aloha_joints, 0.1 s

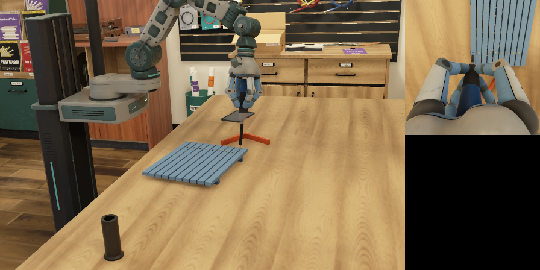R joints -3 1 27 96 27 56 -148, 625 -83 952, -3 -25 -97, -59 78 -19, 24, tips 0 -22 155, 20 0 155, 0 21 155, -21 0 155. Torso joints 597. Base. Camera 994 -1666 1400, -30 90 -32, 95 30 -5
[-0.047, 0.025, 0.474, 1.671, 0.471, 0.977, -2.575, 0.15, 0.000, -0.022, 0.155, 0.020, 0.000, 0.155, 0.000, 0.021, 0.155, -0.021, 0.000, 0.155, 0.597, 0.000, 0.000, 0.000]

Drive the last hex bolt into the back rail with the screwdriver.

[-0.043, 0.028, 0.473, 1.680, 0.464, 0.968, -2.573, 0.06, -0.001, -0.003, 0.145, -0.008, 0.001, 0.138, -0.005, -0.011, 0.135, 0.013, 0.001, 0.132, 0.598, 0.000, 0.000, 0.000]
